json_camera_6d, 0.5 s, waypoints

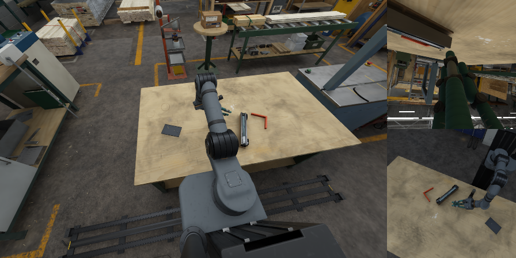R 269 -130 1010, 77 10 62, -63 8 77, 21. Base. Camera 886, 0 -56 -83
{"arm": {"position": [0.269, -0.130, 1.010], "rotation": [-0.027, 0.991, -0.131, -0.632, 0.085, 0.771], "gripper": 0.021}, "base": [0.000, 0.000, 0.000]}

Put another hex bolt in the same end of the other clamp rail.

{"arm": {"position": [0.159, -0.101, 1.007], "rotation": [-0.470, 0.878, 0.092, -0.628, -0.405, 0.664], "gripper": 0.023}, "base": [0.000, 0.000, 0.000]}
